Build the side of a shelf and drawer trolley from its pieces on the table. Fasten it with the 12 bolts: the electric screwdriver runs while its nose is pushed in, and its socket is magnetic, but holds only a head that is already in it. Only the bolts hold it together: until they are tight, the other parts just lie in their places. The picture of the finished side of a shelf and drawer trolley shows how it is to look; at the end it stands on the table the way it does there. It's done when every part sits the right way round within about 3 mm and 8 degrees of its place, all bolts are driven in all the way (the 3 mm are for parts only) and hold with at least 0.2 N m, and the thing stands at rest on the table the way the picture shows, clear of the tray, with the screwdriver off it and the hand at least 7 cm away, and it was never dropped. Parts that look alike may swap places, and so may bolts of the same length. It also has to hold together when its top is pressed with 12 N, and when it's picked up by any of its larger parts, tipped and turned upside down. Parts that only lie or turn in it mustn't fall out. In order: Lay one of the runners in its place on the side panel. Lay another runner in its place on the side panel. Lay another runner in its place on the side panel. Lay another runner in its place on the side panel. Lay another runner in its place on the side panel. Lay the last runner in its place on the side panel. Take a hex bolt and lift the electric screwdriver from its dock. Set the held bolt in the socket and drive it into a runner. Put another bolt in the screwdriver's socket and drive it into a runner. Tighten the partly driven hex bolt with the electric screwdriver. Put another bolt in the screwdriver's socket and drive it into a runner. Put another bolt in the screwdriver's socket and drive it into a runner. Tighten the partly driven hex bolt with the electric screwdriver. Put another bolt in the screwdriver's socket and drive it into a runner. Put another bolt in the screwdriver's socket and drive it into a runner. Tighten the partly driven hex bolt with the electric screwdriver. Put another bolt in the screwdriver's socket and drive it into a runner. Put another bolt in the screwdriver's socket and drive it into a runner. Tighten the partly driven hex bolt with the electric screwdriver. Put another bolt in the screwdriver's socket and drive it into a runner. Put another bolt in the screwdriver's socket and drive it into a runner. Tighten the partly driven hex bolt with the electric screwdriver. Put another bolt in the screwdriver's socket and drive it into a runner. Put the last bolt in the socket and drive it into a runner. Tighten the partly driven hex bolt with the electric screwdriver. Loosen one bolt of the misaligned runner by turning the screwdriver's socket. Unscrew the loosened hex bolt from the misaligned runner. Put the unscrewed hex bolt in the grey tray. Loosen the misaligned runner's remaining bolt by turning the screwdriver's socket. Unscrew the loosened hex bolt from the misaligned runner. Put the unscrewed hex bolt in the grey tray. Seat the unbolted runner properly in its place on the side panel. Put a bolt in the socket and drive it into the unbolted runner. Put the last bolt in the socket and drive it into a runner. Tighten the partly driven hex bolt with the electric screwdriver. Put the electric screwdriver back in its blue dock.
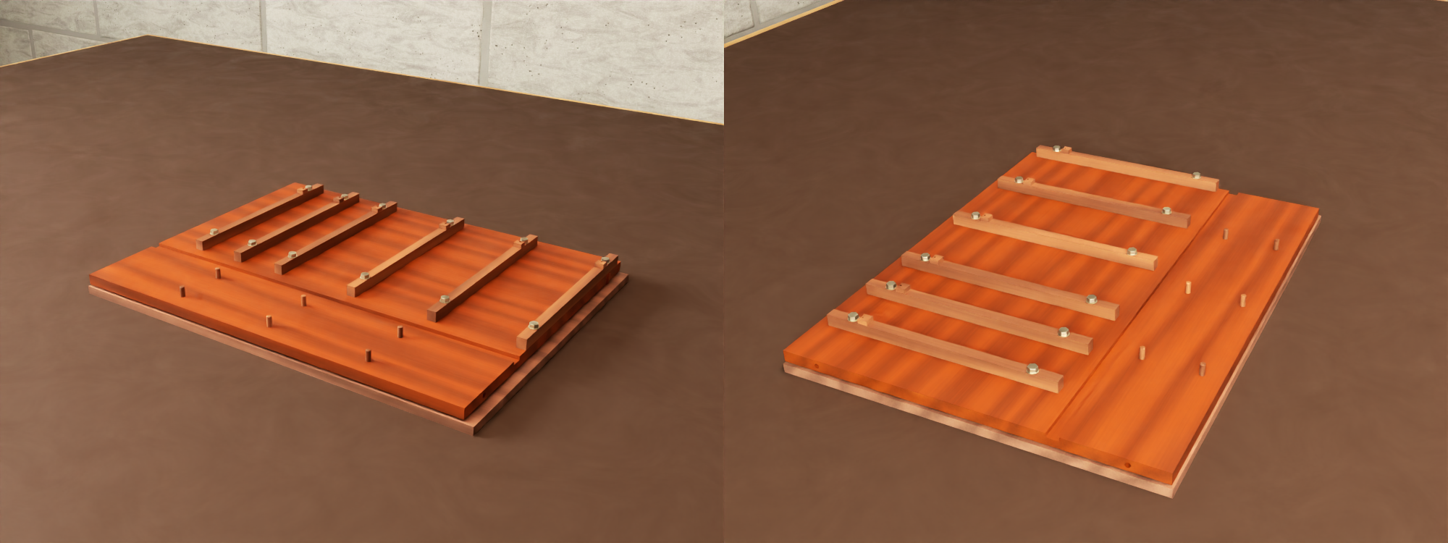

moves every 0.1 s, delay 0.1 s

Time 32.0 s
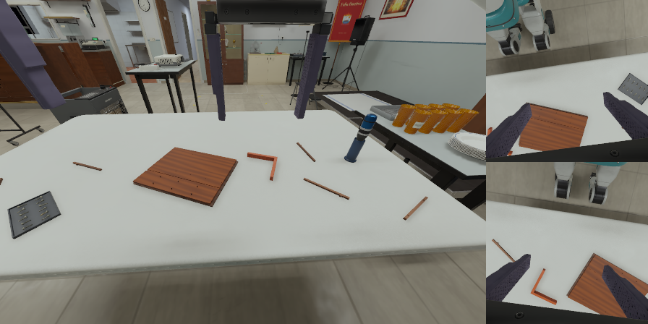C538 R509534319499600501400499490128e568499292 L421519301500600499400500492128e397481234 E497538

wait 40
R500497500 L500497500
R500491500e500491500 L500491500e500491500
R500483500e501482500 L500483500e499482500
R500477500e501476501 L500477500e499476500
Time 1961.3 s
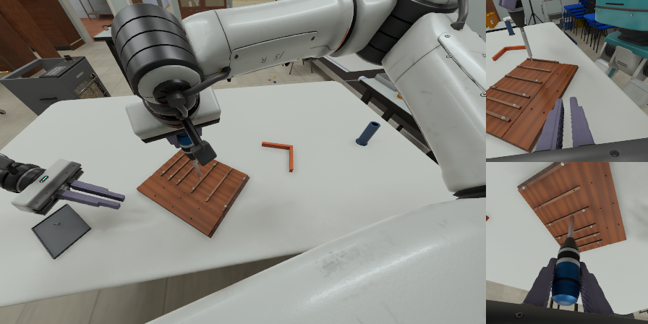C550 R467576326475583550411500455037e551515321 L411608297586550495496497400012e377559230 E480550

R536510530500511500500e528505501 L465508495500499518500
R531512526500509499500 L466507495500499518500
R523513519500507499500 L466506496501499519500
R514514512500505500500 L466507496501499519500e494485491
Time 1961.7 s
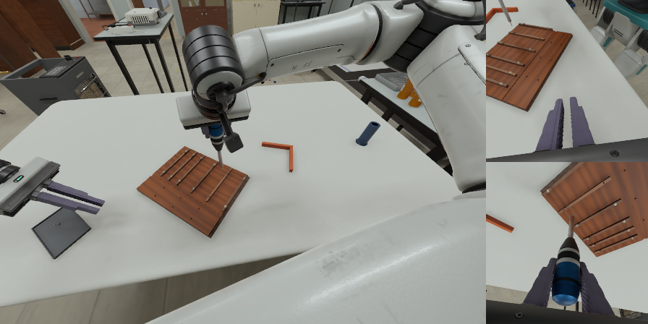C550 R482582340483583553405500470037e564518322 L396611294570572496499496400012e374553227 E480550

R507515505 L465507495500499518500
R503511501 L465506494500498518500
R500504500 L465505495501498518500
L464505495501499518500
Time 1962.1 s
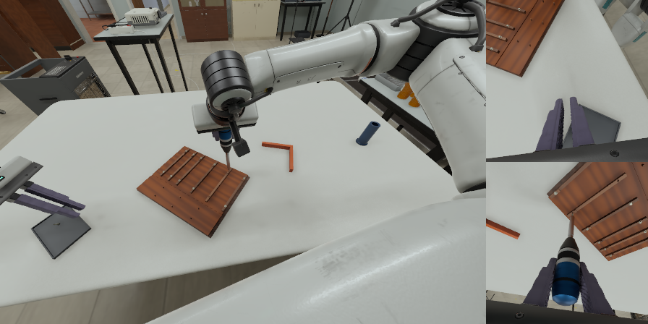C550 R486588343486583554403500474037e567522323 L381613292547588497502496400012e372548222 E480550

L464506495501499519500
L465505495501498519500
L465504496502498518500
L470508497501499515500
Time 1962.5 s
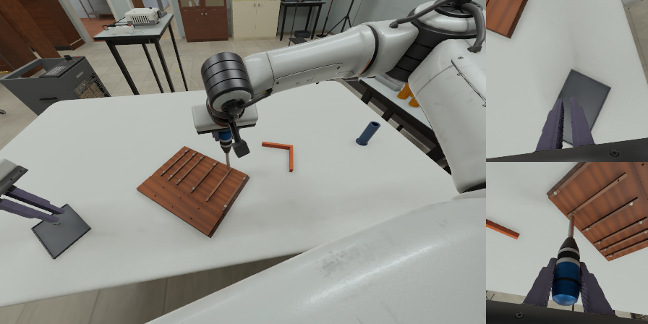C550 R486588343486583554403500474037e567522323 L365615289520598499505498400012e371545218 E480550

L477515496501499512500
L486519498501499508500e499500497
L494518499
L499512500500500501500
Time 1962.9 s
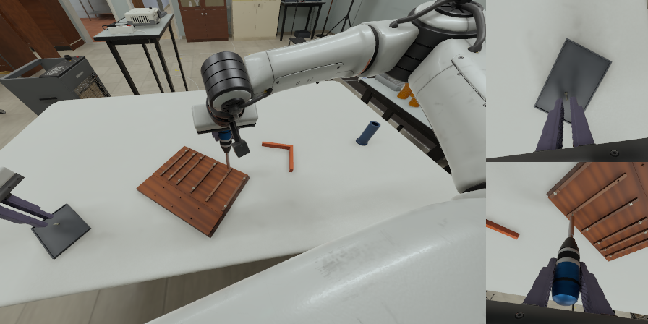C550 R486588343486583554403500474037e567522323 L355620288502600500507500400012e370544215 E480550

hold
hold
hold
hold
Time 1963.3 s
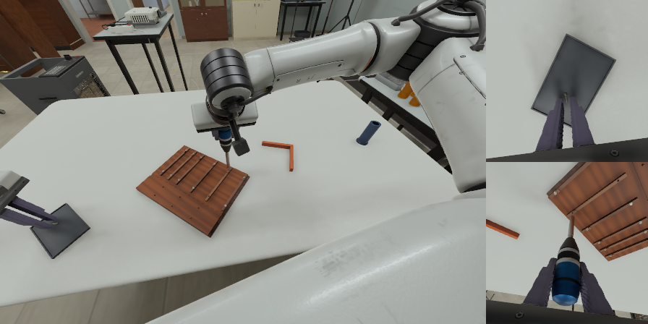C550 R486587343486583554403500474037e567521323 L355623288501600500507500400012e370545216 E480550

hold
hold
L500500500
hold
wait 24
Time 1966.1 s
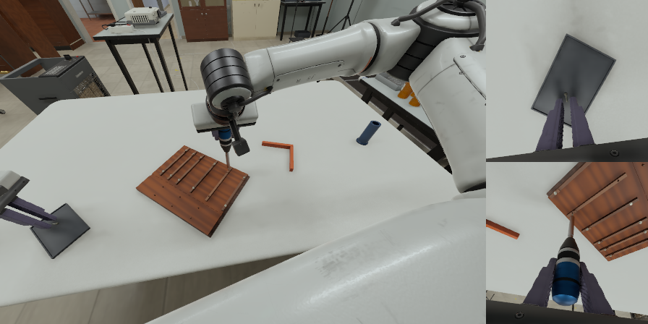C550 R486587343486583554403500474037e567521323 L355623288501600500507500400012e370545216 E480550

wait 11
R501500500 L500502500
R501501500 L500505499
R501502499 L500507499
R501502498 L500506500500500500488
R500501498 L500504500
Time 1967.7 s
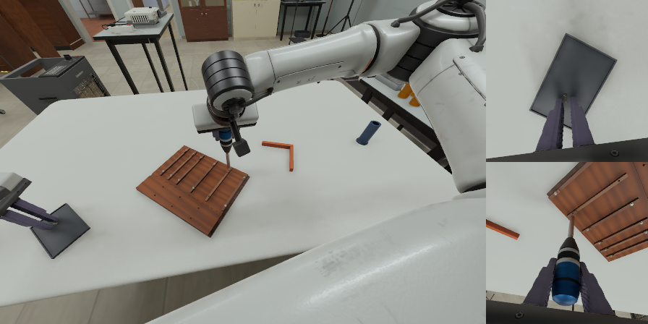C550 R486588343486583554403500474037e567522323 L355625287501600500507500400012e370545216 E480550

R499500499
R498500500
R499500502
R502500501
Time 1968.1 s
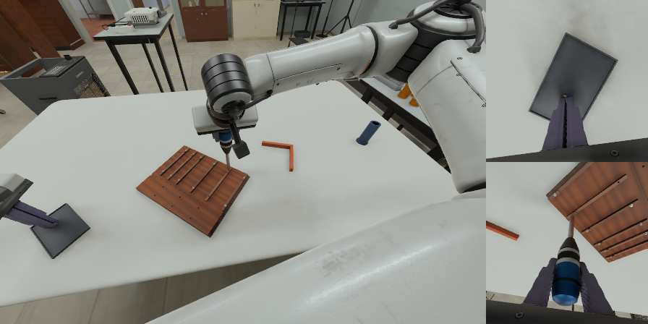C550 R486588343486583554403500474037e566522323 L355626288501600500507500400002e370546216 E480550

R504500499
hold
R499501499
L500500500
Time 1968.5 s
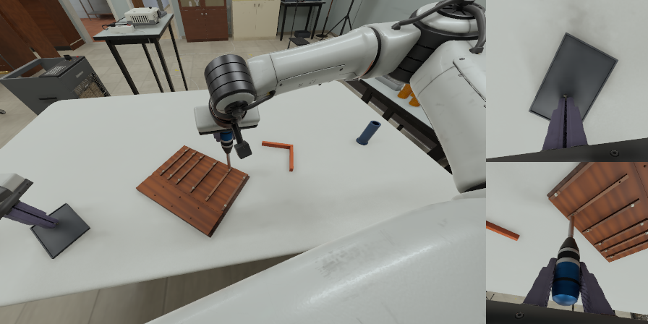C550 R487589343485583554403500474037e568522323 L355626288501600500507500400001e370546216 E480550

R499502499 L500498500
L500495500
L500492500
L500494500
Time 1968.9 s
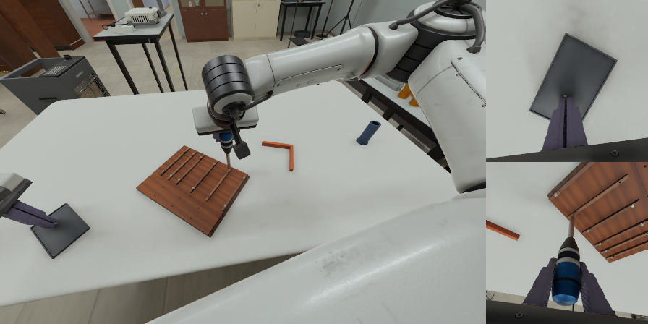C550 R486589343486583554403501474037e567522323 L355625288501600500507500400001e370545216 E480550

hold
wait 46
R499501500
R498500500
R499500500
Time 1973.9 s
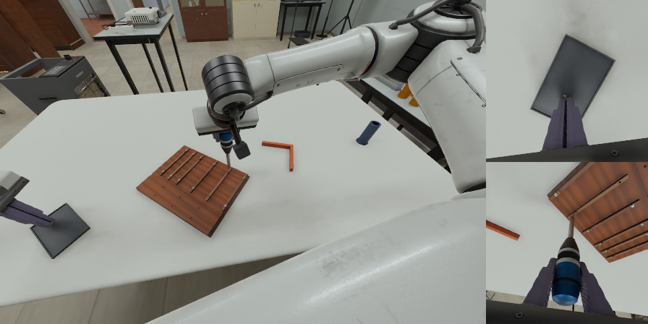C550 R486589343486583554403501474037e567522323 L355623287501600500507500400001e370545215 E480550

R501500502
R502500501 L500499500
R502500499
R500500498e497496500
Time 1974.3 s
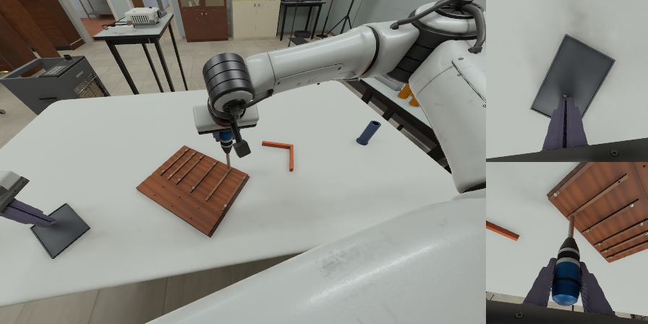C550 R486589343485583554403500474037e567522323 L355623287501600500507500400001e370545215 E480550

R498500498
hold
R500500500
R501501501
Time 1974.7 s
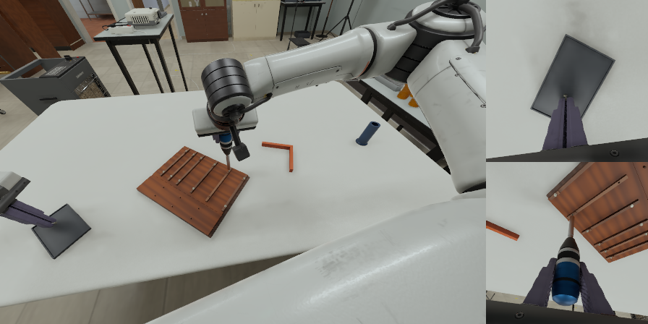C550 R486589342486583554403501474037e566522323 L355624287501600500507500400001e370545216 E480550

hold
R500501501
hold
hold
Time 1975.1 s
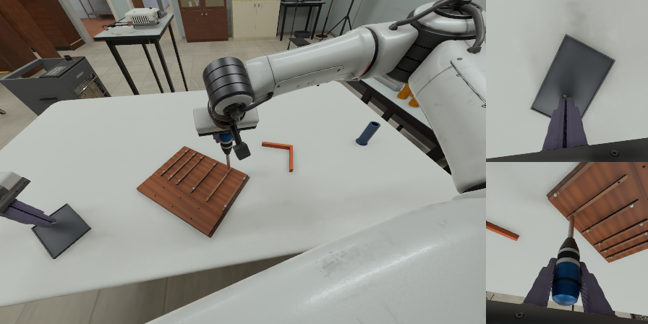C550 R486589343486583554403500474037e567522323 L355624288501600500507500400001e370545216 E480550

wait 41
R500500501
R499499502
R500499502
R501499500
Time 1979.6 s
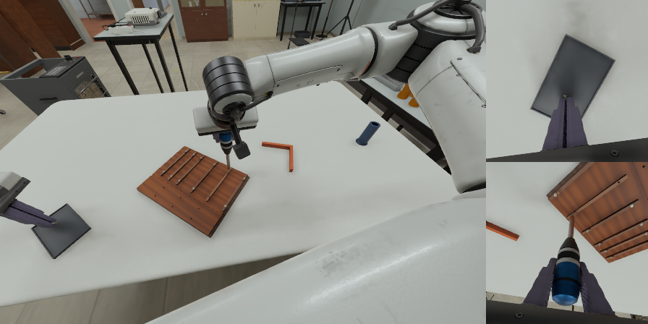C550 R486589343486583554403500474037e567522323 L355624287501600500507500400001e370545216 E480550

R501499498
R499499498
R498499499
R498499501
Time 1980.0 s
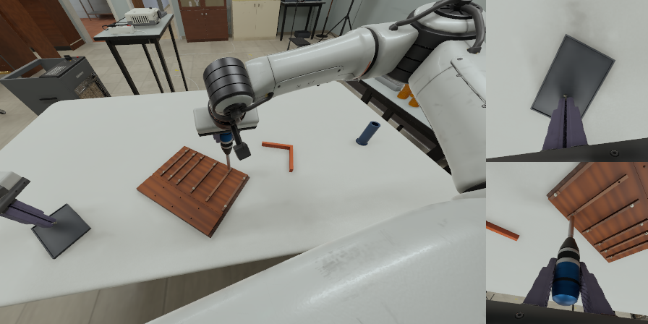C550 R486590343486583554403500474037e567522323 L355624287501600500507500400001e370545215 E480550

hold
R501499500
R502500499
hold
